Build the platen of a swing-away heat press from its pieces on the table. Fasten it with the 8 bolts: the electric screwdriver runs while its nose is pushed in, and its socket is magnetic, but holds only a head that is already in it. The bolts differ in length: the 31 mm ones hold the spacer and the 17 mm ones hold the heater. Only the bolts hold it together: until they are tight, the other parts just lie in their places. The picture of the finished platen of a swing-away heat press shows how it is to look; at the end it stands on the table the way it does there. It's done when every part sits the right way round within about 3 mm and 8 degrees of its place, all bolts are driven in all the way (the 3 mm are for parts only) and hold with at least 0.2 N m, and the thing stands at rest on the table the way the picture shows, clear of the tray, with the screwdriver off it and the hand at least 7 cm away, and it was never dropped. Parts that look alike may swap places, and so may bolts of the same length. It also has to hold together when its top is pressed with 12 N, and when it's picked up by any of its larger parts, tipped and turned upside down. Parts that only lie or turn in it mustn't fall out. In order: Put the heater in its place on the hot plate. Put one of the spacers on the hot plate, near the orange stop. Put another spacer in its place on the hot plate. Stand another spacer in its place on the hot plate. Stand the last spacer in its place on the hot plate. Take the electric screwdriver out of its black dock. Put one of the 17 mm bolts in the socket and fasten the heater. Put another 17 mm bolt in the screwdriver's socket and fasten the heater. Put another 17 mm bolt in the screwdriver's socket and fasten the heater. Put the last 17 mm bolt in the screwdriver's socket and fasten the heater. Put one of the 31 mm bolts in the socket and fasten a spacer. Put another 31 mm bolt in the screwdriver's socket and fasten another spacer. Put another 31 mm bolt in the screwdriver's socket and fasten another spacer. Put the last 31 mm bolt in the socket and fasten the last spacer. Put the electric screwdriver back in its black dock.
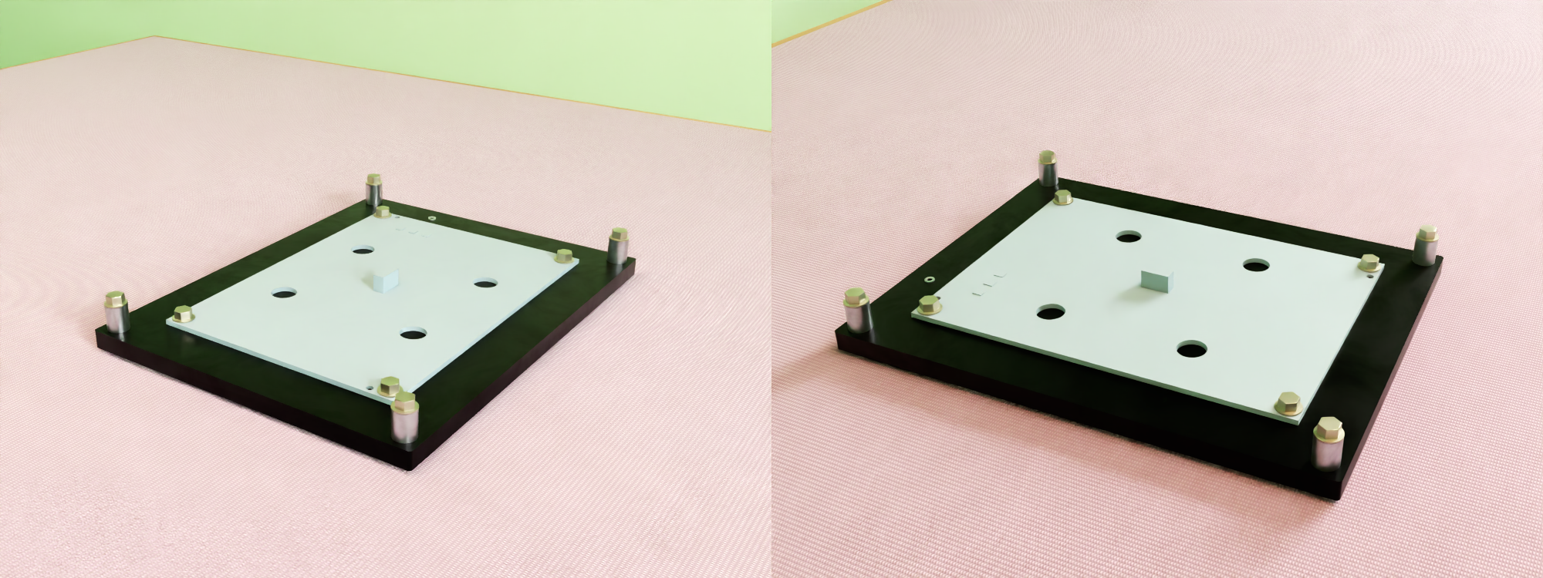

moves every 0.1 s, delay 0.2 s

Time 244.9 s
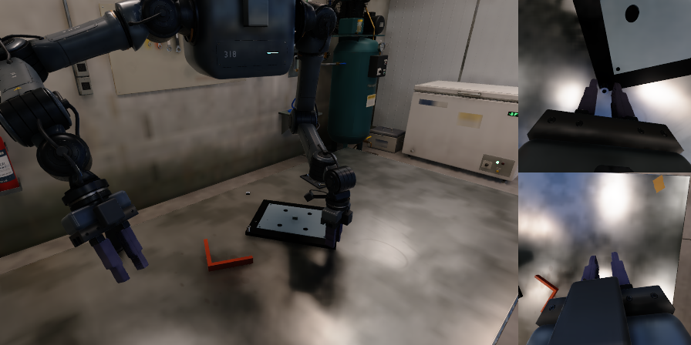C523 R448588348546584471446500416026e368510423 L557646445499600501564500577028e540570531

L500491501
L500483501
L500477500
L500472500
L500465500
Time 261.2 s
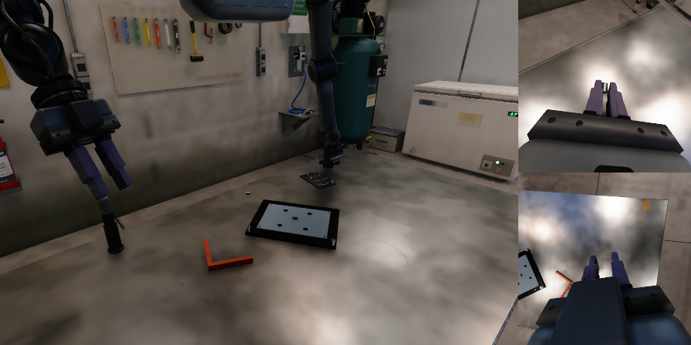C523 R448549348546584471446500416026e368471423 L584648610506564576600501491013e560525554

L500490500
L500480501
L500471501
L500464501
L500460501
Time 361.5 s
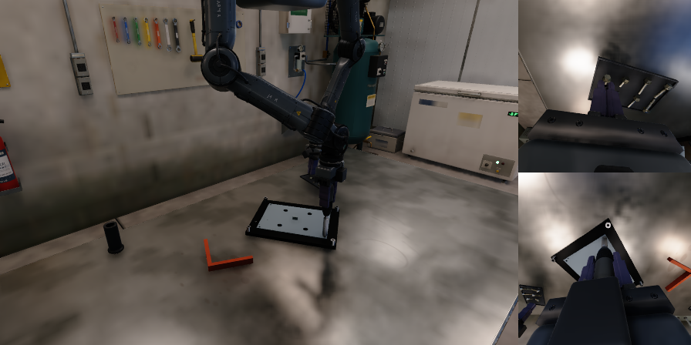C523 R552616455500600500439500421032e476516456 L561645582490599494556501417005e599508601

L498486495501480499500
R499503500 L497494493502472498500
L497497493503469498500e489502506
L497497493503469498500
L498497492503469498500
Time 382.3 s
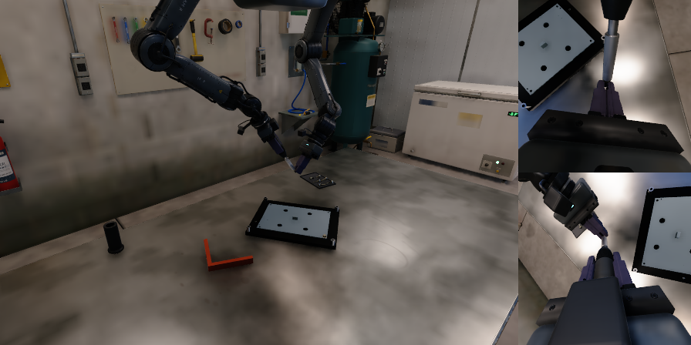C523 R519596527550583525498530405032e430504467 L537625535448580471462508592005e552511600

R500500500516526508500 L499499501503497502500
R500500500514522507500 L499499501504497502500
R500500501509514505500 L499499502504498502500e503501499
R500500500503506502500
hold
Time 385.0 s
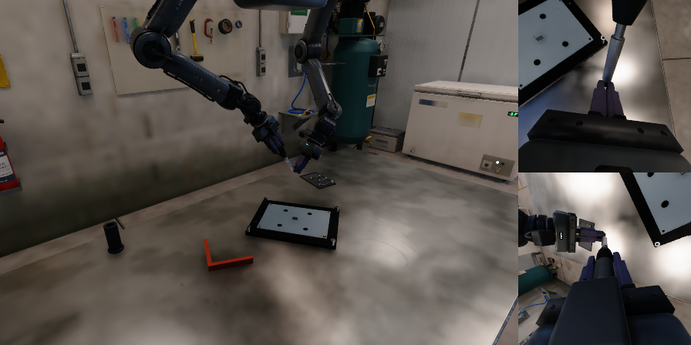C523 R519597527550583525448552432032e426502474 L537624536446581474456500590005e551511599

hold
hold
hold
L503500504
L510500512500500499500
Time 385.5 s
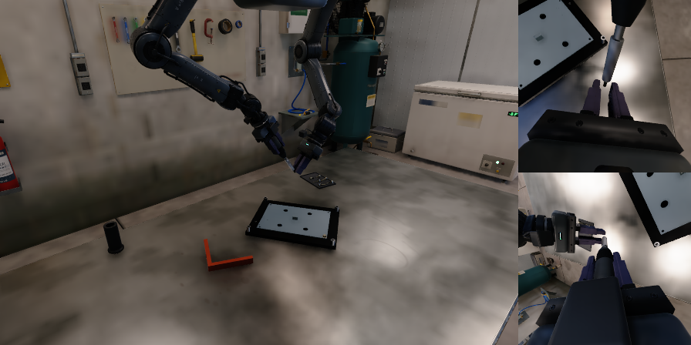C523 R519597527550583525448551432032e426503474 L537624536446581474456500590019e551511599

R499500497499499502500 L516501521502500496503
R494503488495498509500 L521503528505500489500
R489506477490497517500 L523506531508500482496
R486508469487496523500 L523509533511499478500
R485510466486497525500 L525511535512499476491
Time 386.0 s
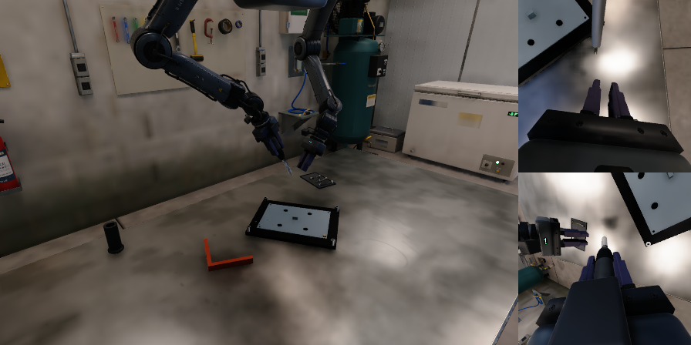C523 R517598523541589521445542428032e427503473 L544625546457588479456500590022e551508605

R486515470488498523500e521515499 L527512538512499475500
R488520478491499518500 L526513540511499476500
R493522487495500510500 L524515537510499480500e503500501
R497518495498500504500 L519516528508499485500
R499509498 L512516516505500491500
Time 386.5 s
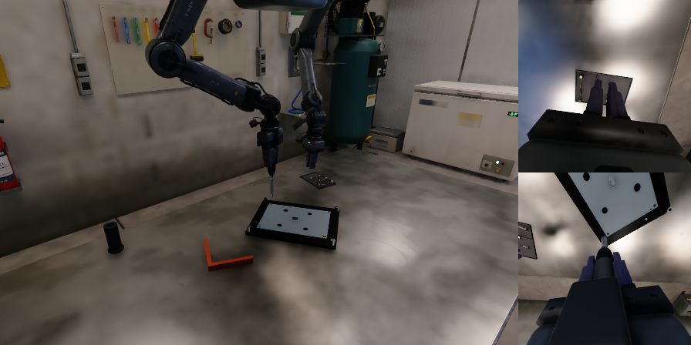C523 R510607508502600501439502421032e435509473 L558632567497600499455500589013e548501614

L505513507502500496503
L502507501
L500502501500500499500
L500500500500500499495
R500500500
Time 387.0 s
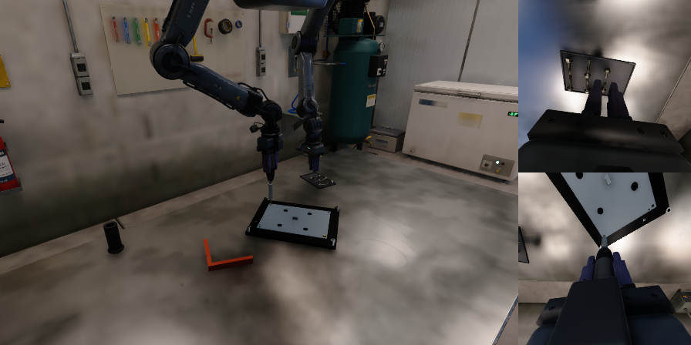C523 R509610508501600500439500421032e438510475 L562638573509599505454499589016e549504610

hold
L500500500500500500505
hold
hold
hold
hold
hold
hold
hold
R500499500
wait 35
R500500500 L500503500
R499504500 L501512502500497500500
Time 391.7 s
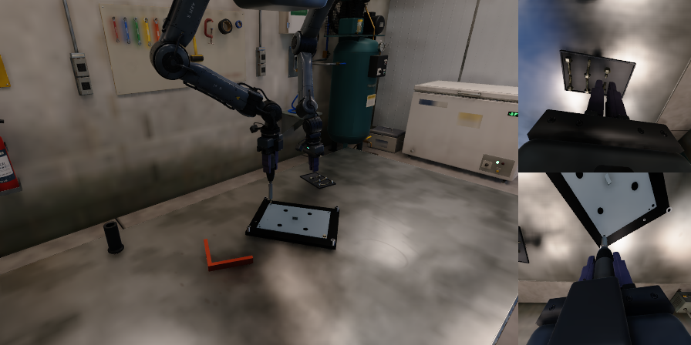C523 R509611508501600500439500421032e438511475 L562638573510599505454500589011e549504610

R499507500 L502518502500496500500
R500506499 L502514501500497500500
R501504499 L501509501
R500504500 L500507501
R500505499 L500506501
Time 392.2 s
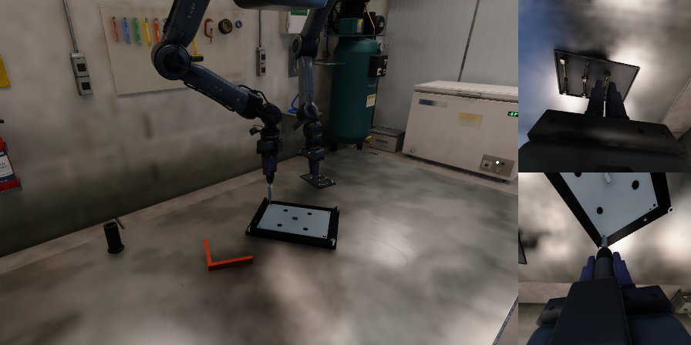C523 R509613508500600500439500421032e438511476 L563644574510599506451500587011e549507605

R501504499500500500500 L500505501
R501504499 L500505501
R501501500 L500504500
R501499501 L500503500
R500499502 L500502500
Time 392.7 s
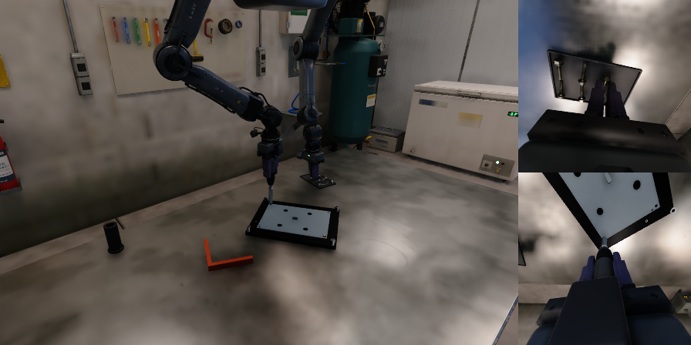C523 R510615507500600500439500421032e439512477 L563648574510599506450500587011e550509602

R499499501 L500502500500499500489
R498499500
L500500500
R499499499
R500499498
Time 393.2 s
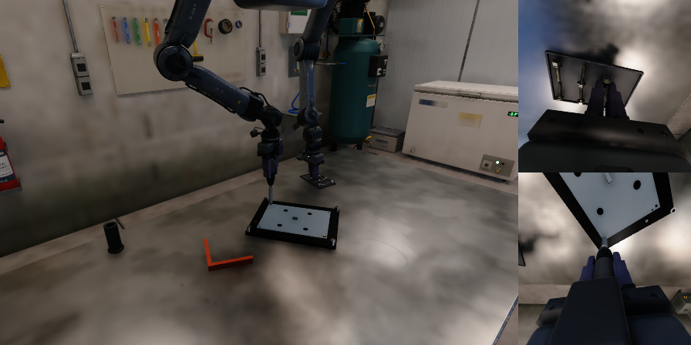C523 R509615508501600500439500421032e439512477 L563649574509599506449500586011e551510601

R501499498500500501500
hold
R500500500
hold
hold
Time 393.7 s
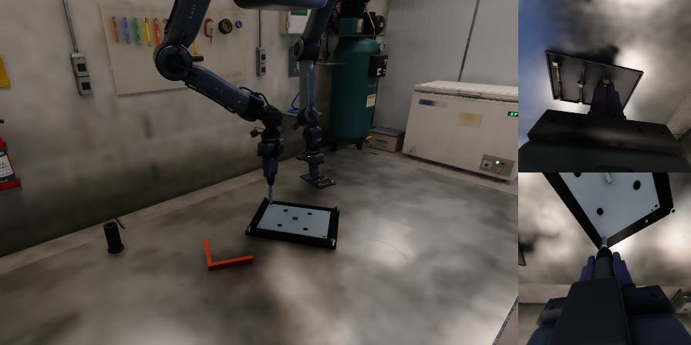C523 R510615507500600500439500421032e439512477 L563649574510599506449500586005e550510601

hold
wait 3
R500500500 L500499500
R500501500 L499491500
R500502500 L499482500
R500502501 L498473498500501501500e497484524
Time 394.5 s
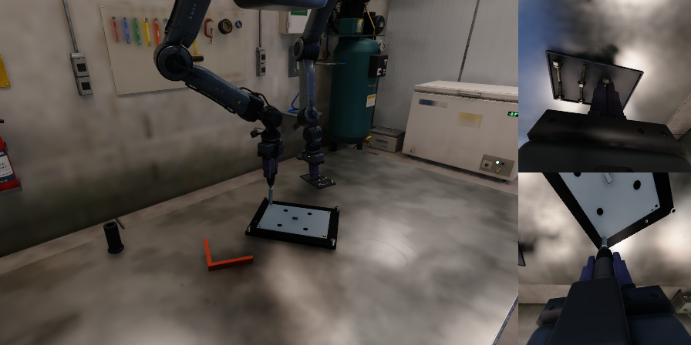C523 R510615507500600500439500421032e439512477 L563648574510599506449500586005e550510601

R499503500 L496468494499501503500
L490472484496501507500
R499503500 L482479472493502512500
R500503500 L477483463490503518500
R500503500 L474484459488504522500e503504497
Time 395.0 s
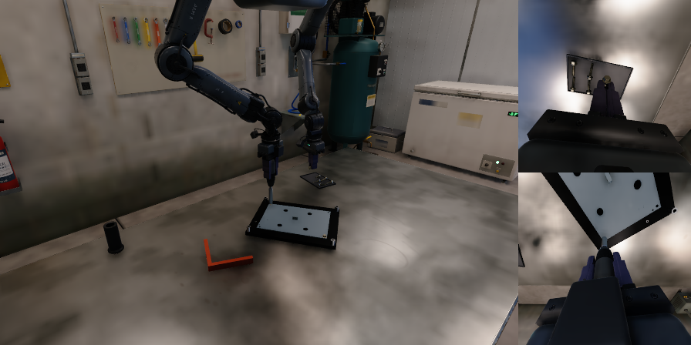C523 R510616508500600500439500421032e440512477 L561635571504600503451499587005e548501613

L473486458487503525500
R499503500 L473490460487502527500
L473495465488501524500
R499503500 L475499470490501520500
R499504500 L478505478494500513500
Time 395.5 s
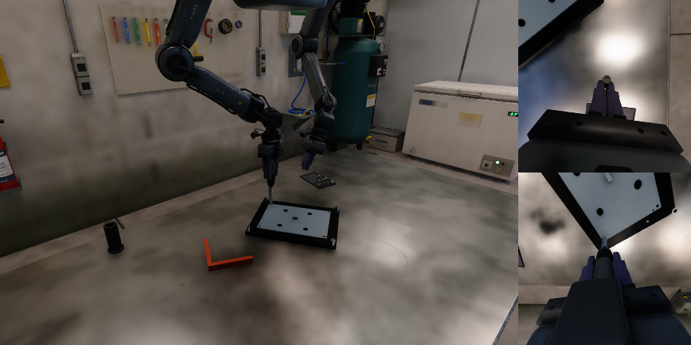C523 R510617508500600500439500421032e440512478 L546627547460590481456500590005e549505608

L484510486498500506500
L489508494
R499503500
R499504500
hold
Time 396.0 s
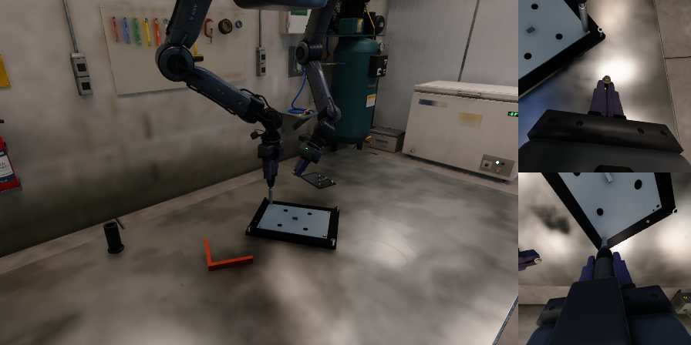C523 R510617507500600500439500421032e440512478 L537629539446580474456500590005e553512597

hold
R499503500
hold
R499504500
hold
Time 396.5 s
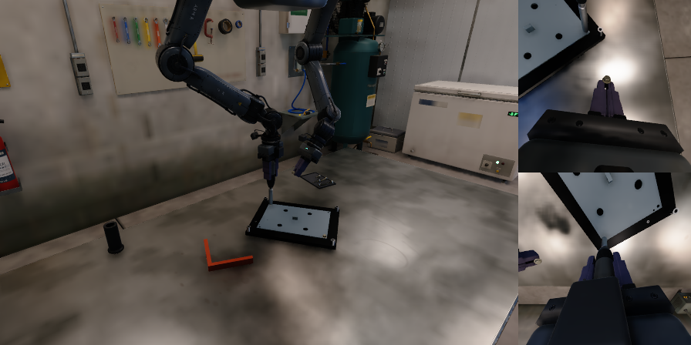C523 R510617508500600500439500421032e441512478 L537629539446581474456499590005e552512597

hold
R500504500
hold
R499504500
hold
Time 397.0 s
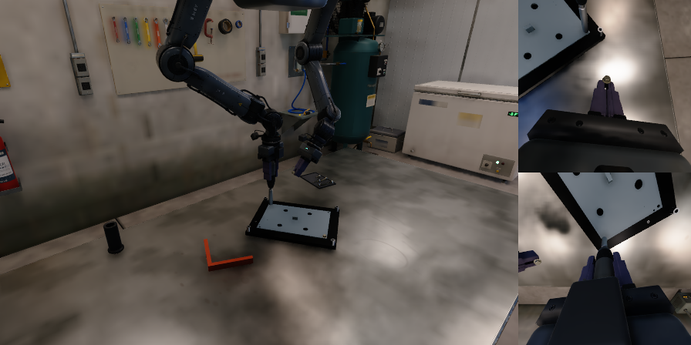C523 R510618508500600500439500421032e441512478 L537629539446581474456499590005e552512597

hold
hold
R499504500
hold
hold
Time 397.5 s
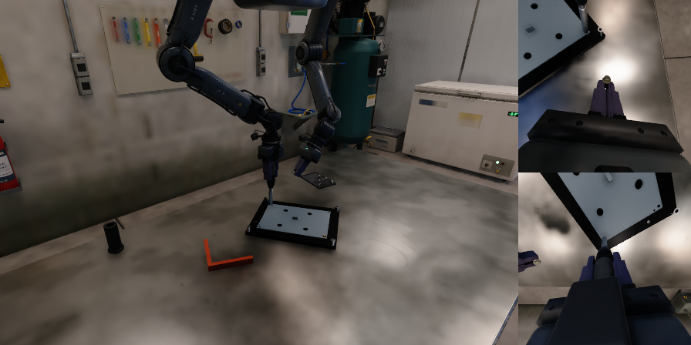C523 R510618508500600500439500421032e441512478 L537629539446581474456499590005e552512597

R499504500
hold
hold
R499504500
hold
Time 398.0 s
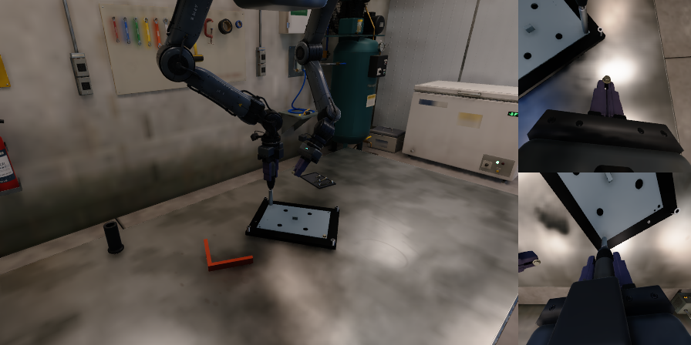C523 R510618508500600500439500420032e441512478 L537629539446581474456499590005e552512597

R499505500
hold
hold
hold
hold
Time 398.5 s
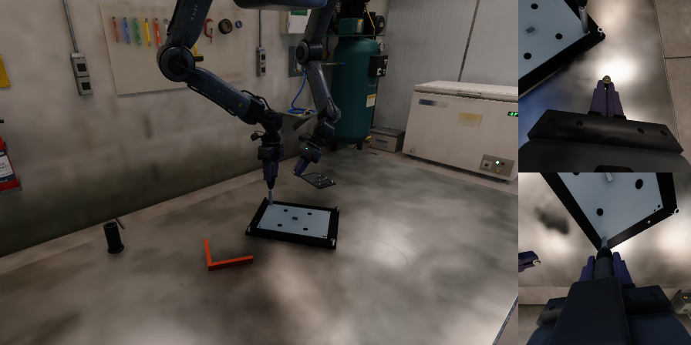C523 R510618508500600500439500421032e441512478 L537629539446580474456499590005e552512597

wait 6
R499502500
R499494500
R499486500
R499481500
R500475501
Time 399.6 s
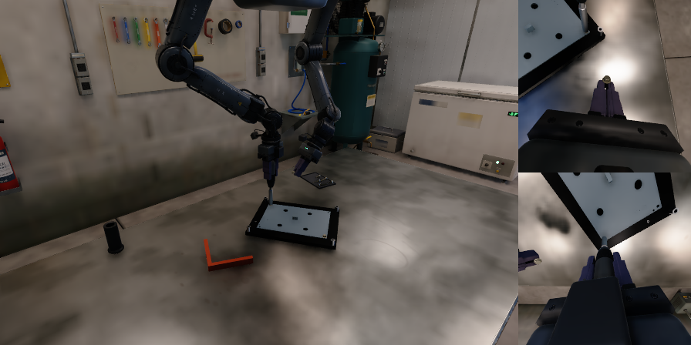C523 R510617508500600500439500421032e440512478 L537629539446581474456499590005e552512597

R501469502500500498500 L500501500
R504468506503500494500e486490487
R507476514507500488500
R510483522509501482500
R511486528512503477500
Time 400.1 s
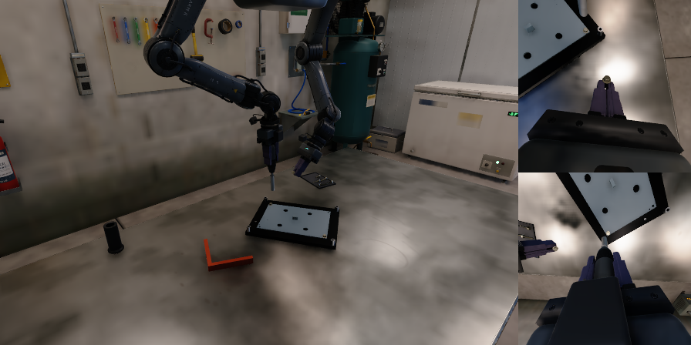C523 R511601510507600504439507421032e435508473 L537629539446580474456500590005e553512597

R511488529513503477500
R510489526511503479500
R510494521509503484500
R509502514506502491500
R508505507502501495500
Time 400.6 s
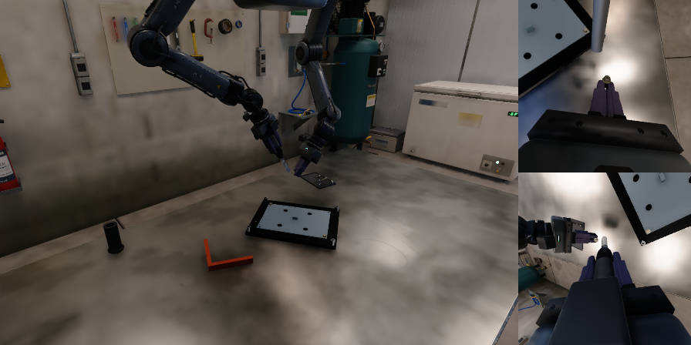C523 R516595523542588521445543428032e425501473 L537629539446581475456499590005e553512597

R504503503
hold
hold
R500500500501500500500
hold
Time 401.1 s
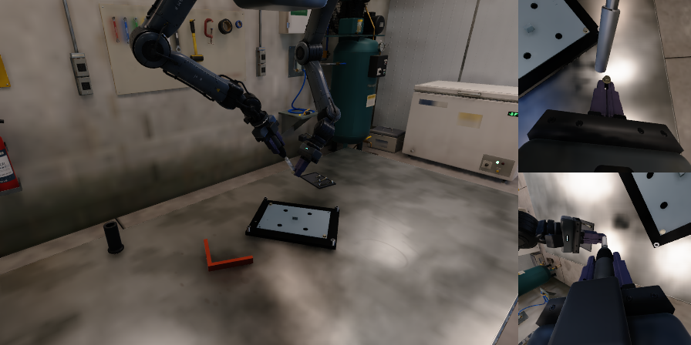C523 R519596527550583524448551432032e426502474 L537629539446581474456499590005e552512597

hold
hold
hold
hold
hold
R500499500
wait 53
L500499500499500500500
L501498497496503498500
L502496495492506496500
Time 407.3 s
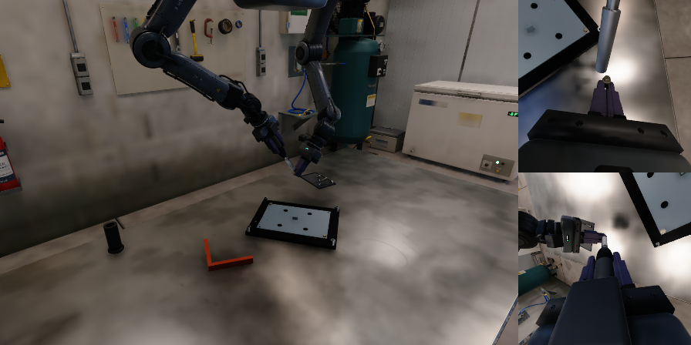C523 R519596527550583525448552432032e426502474 L537629539446581474456499590005e553512597

L502495494490507495500
L502495495490508495500
L501495494490508496500
L501495495491506496500
L500495496494504498500
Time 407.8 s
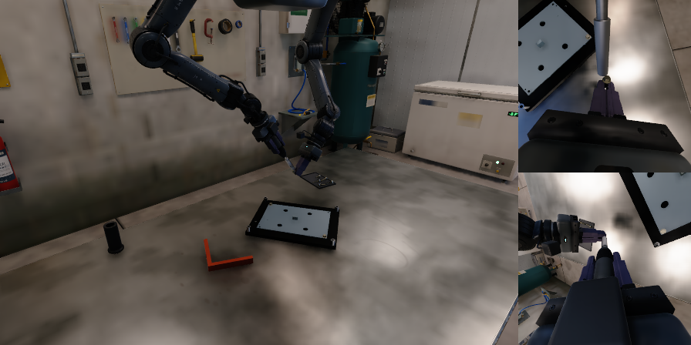C523 R519596527550583525448552432032e426502474 L538627536449580469467515593005e553511600

L498495498
L498496498499500500500
L498496499
R499499500497495498500 L499497498501499500500
R500500499493489496500e504502492 L499498498503498501500
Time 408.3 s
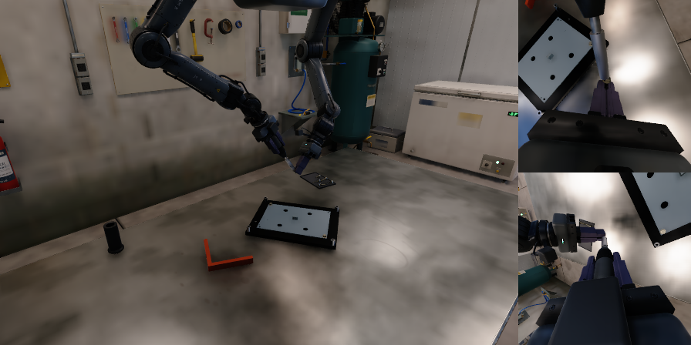C523 R519596527550583525448552432032e426502474 L537625535450579464473525593005e553510602

R500501499487480494500 L499499498503498502500
R501501500482471492500 L500499498503497503500
R500501501480467491500 L499499499503497503500
R500501501480466491500 L499499500503498502500
R500501501480466490500 L499499501503498502500
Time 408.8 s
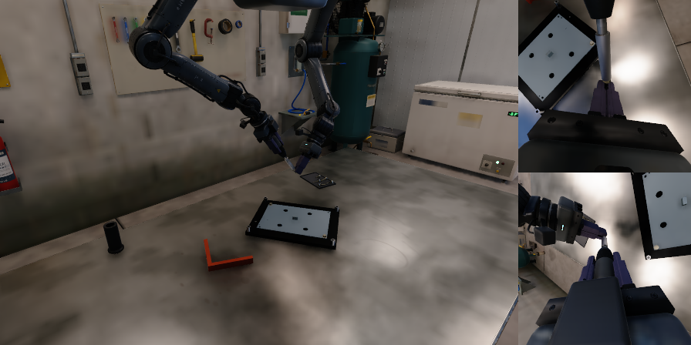C523 R519596527551583524477540412032e427503470 L537624534450580466470520593005e552510601

R501501500481467490500 L500499500503497502500
R501501500484473493500 L499499500503498502500
R500500501489481495500e508503491 L499499500502499501500
R500500501499498500500 L500499500501499501500e503500501
R500500501510515505500 L500499500501498501500
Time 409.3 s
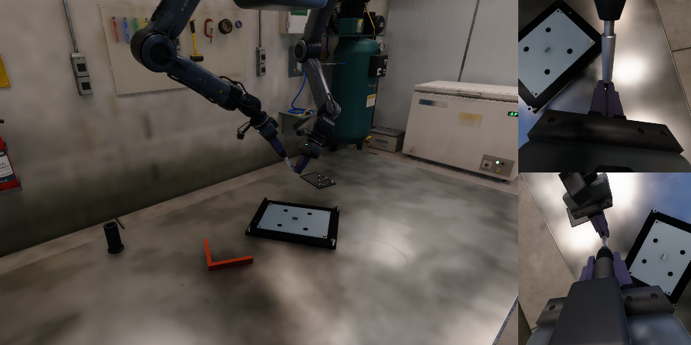C523 R519596527550583525538504408032e432504463 L537624534449580469465513593005e552510600

R500500501516525507500 L500499500501498501500
R500500501518528508500 L499499500502499501500
R500500500518529509500 L499499500502499502500
R501500500518530509500 L500499500503498502500
R500500501518530509500 L499499501503497502500
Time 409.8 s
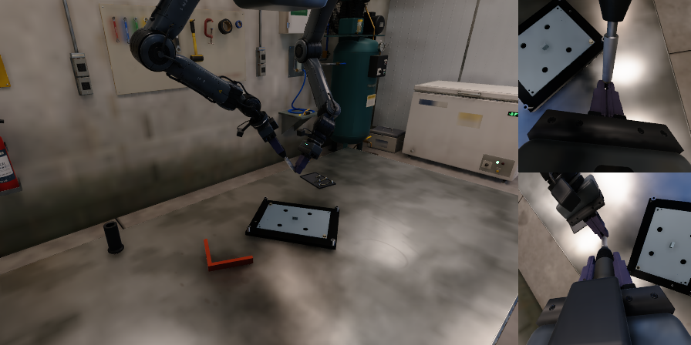C523 R519596527550583525511522403032e430504466 L537624535448580471463510592005e552510600

R500500500518529508500 L498499502503497502500
R500500500515524507500 L499499502504497502500
R500499500512519506500e498499505 L499500502504497502500
R500499500507511503500 L499500501503498501500
L500500501
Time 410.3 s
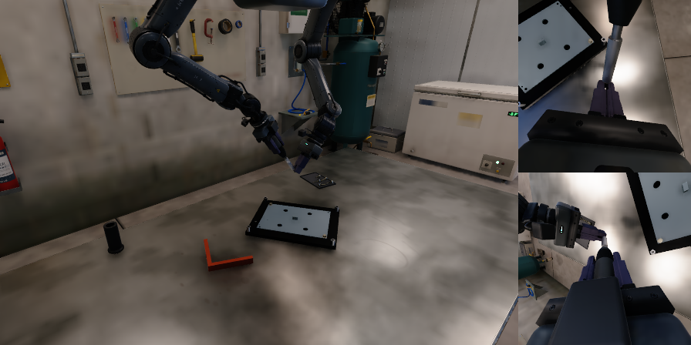C523 R519596527550583525457549424032e426502473 L536624535447580473458502591005e551511599

hold
hold
hold
hold
hold
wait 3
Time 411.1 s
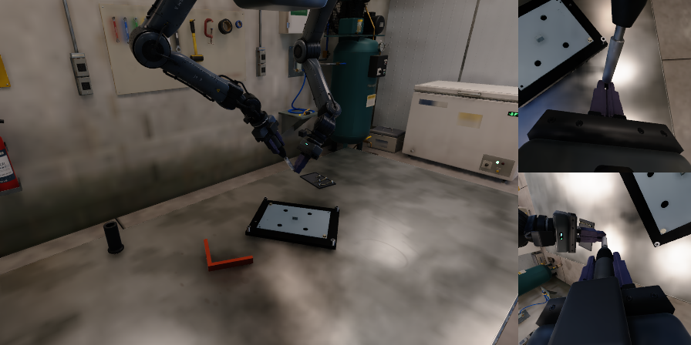C523 R519596527550583525448552432032e426502473 L536624535446580474456500590005e550511599

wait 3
L500500500499500502500
L500500499498500504500
L500501499497500505500
L499501500497500505500
L499500500498500505500
L499500500498500505500
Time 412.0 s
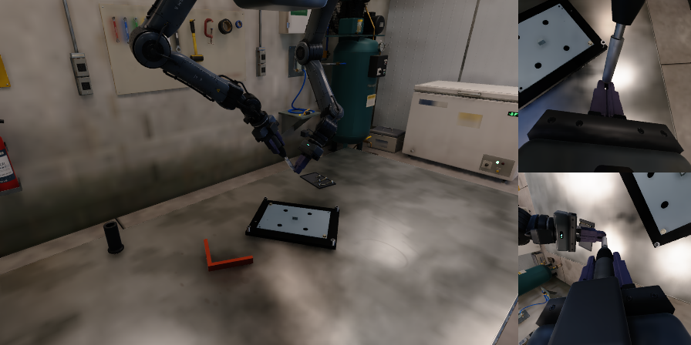C523 R519596527550583525448552432032e426502473 L536624535442576471456500590005e553512597

L500500499498501504500
hold
hold
hold
hold
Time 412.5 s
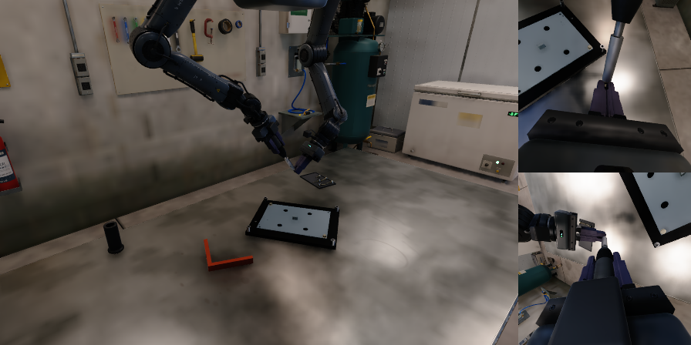C523 R519596527550583525448552432032e426502473 L536624535437572470457500590005e556514595

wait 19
L499500500500500500515
L499500500500500500513
hold
L500500500
hold
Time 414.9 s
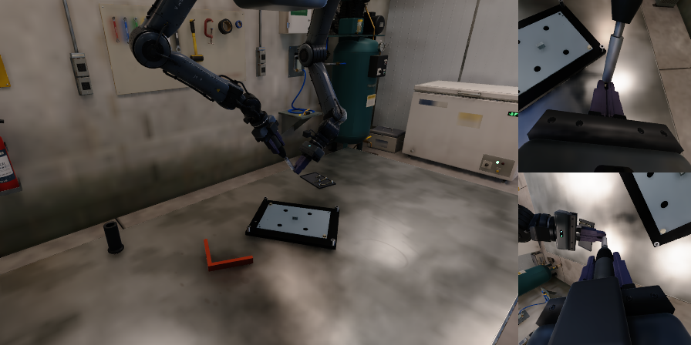C523 R519596527550583525448552432032e426502473 L536624535437572470457500590005e556514595

hold
L503500503501500499500
L511500512503501494500
R499500496499500501500 L519501521505503488500
R495501485498499504500 L521503528506509484500
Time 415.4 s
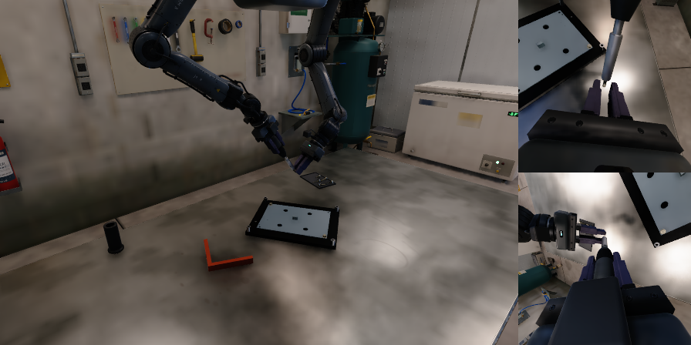C523 R519596527550583525448552432032e426502473 L536624535438572470457499590018e556514595

R490503471496498507500 L521504529507516481503
R486504458494498510500 L520505527506520480500
R482505453493498512500 L519505528504522481497
R481505451493498513500 L518505526502524482500
R482504451493498513500 L516505522500525484496
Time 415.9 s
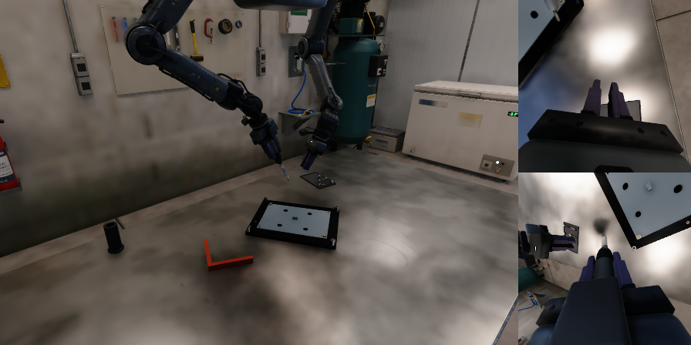C523 R514598512538590520444540427032e425500467 L548626551462592493482500598018e556507608

R482504452493498513500 L513504517499527488500
R483504452493499513500 L511503513499529491500e531499505
R484505452493499512500 L509503509498529493500
R485507454494499512500e507500487 L507503508498529496500
R487513464495500510500 L506503507499530497500
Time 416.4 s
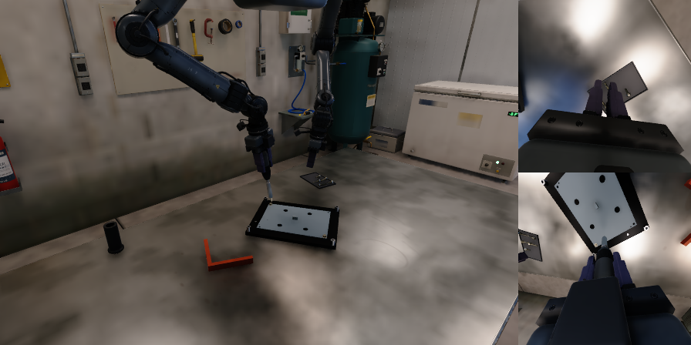C523 R504601485514599507440514421032e425496457 L556629562486599505534500594014e570504616

R491518474496500507500 L507503506498530497500
R494519486498500504500 L505503507498530498500
R497516494 L505504507498530498503
R499508498 L505503505497529498500
L504502505497529499500
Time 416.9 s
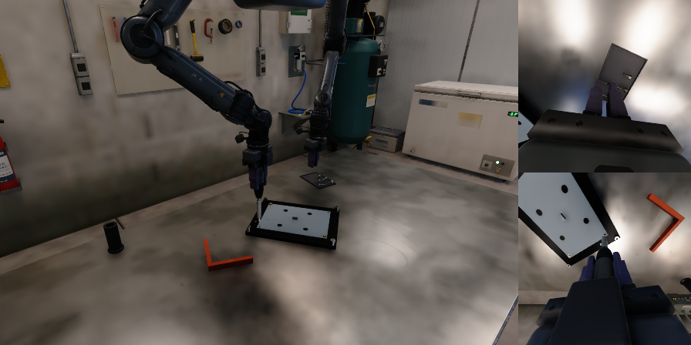C523 R498609470500600500439500421032e429499454 L559630566495600507580500560014e583504614

L504503506497530499500
L504504505496530499503
L504503505496530500495e519499492
L504502506497530500500
L505503505497530501500
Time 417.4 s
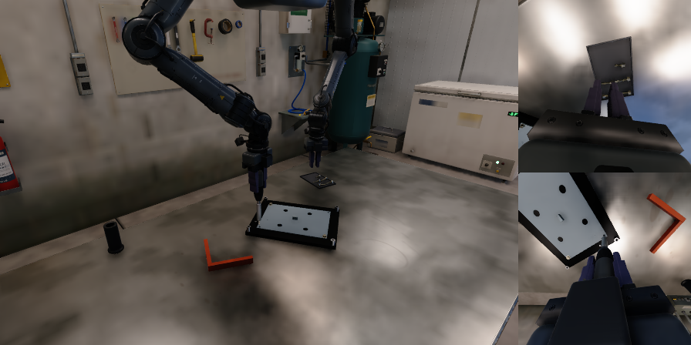C523 R498611470500600500439500420032e430499454 L561632569500600502600500506017e593504611

L503503505497530501500
L504502505497529501500
L503502506497529502500
L502503506497530502500
L502503506497529502503
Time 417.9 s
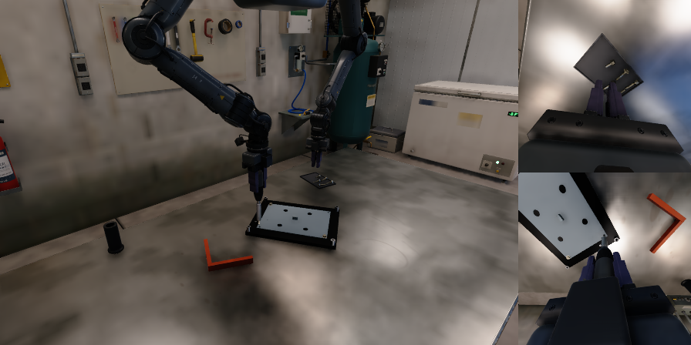C523 R498611470500600500439500421032e430499454 L564634572497600496587500450012e602503607

L503503506498527503500
L503504505499524503500
L501509503499515502500
L500511502499507501496
L499506501
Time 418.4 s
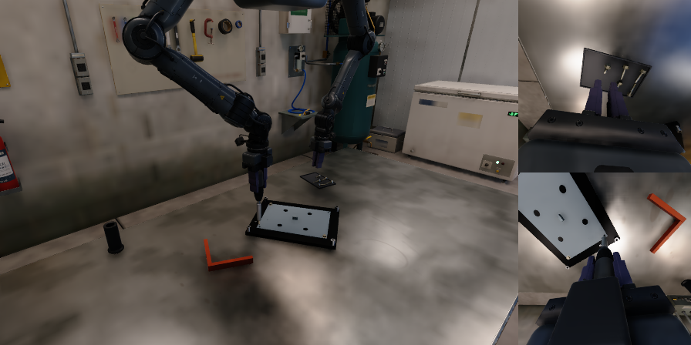C523 R499611470501600500439500421032e430499454 L565636575490599495551501414015e609502604

hold
L501500500
hold
hold
hold
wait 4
